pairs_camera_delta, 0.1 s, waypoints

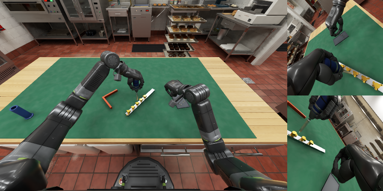R 158 -16 607, 3 35 94, -50 -81 32, 0, tips 18 43 106, 19 52 107, 7 45 63, -10 43 56, -22 42 51. L -46 -51 590, 0 62 78, -97 20 -16, 24, tips 20 -26 124, 24 -67 125, 5 -64 124, -10 -43 56, -22 -42 50. Base. Head 0 46. Camera 589, 0 -65 -76

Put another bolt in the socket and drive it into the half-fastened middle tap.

R: position x=-44 y=-3 z=+11 rotation rx=-15.6 ry=-19.2 rz=+18.8 thumb thumb_x=+3 thumb_y=+17 thumb_z=-12 index index_x=+4 index_y=-15 index_z=-11 middle middle_x=+0 middle_y=+0 middle_z=+0 ring ring_x=+0 ring_y=+0 ring_z=+0 little little_x=+0 little_y=+0 little_z=+0 | L: position x=+0 y=+4 z=+5 rotation rx=+0.0 ry=-0.2 rz=-0.1 grip=-15 thumb thumb_x=+1 thumb_y=-34 thumb_z=-13 index index_x=-2 index_y=+16 index_z=-5 middle middle_x=+1 middle_y=+15 middle_z=-7 ring ring_x=+0 ring_y=+1 ring_z=+0 little little_x=+0 little_y=+0 little_z=+0 | base forward=+0 left=+0 turn_left=+0.0 | head pan=+0.3 tilt=+0.5
